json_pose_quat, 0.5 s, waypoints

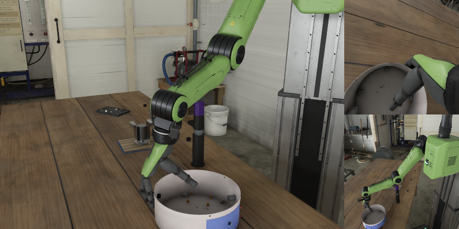R 552 -231 68, -24 44 -87, 40 -77 -50, 96, tips 15 -12 123, 21 106 124, 4 107 125, -12 108 121. Base. Camera 1186 140 508, -82 -48 -31, -50 87 -1
{"arm": {"position": [0.552, -0.231, 0.068], "rotation": [0.250, -0.939, -0.228, 0.065], "gripper": 0.096, "thumb": [0.015, -0.012, 0.123], "index": [0.021, 0.106, 0.124], "middle": [0.004, 0.107, 0.125], "ring": [-0.012, 0.108, 0.121]}, "base": [0.000, 0.000, 0.000]}

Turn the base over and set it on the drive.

{"arm": {"position": [0.523, -0.240, 0.066], "rotation": [0.255, -0.956, -0.128, 0.069], "middle": [0.004, 0.106, 0.125], "ring": [-0.015, 0.106, 0.122]}, "base": [0.000, 0.000, 0.001]}
